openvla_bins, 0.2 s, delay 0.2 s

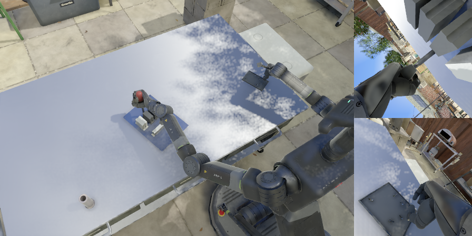R 554 -263 1566, -11 44 89, 37 -82 44, 6, tips 18 32 107, 18 62 108, 7 44 74, -10 40 66, -21 39 59. L -252 -88 1304, -99 6 10, -1 76 -65, 0, tips 35 -63 103, 20 -36 71, 5 -35 70, -9 -30 66, -21 -29 64. Base. Camera 1244, 4 -50 -87

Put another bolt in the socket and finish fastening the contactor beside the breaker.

128 128 128 128 128 128 15 128 128 128 128 128 128 128 128 128 128 128 128 128 128 128 128 128 128 128 128 128 0 128 128 128 128 128 128 128 128 128 128 128 128 128 128 128 128 128 128
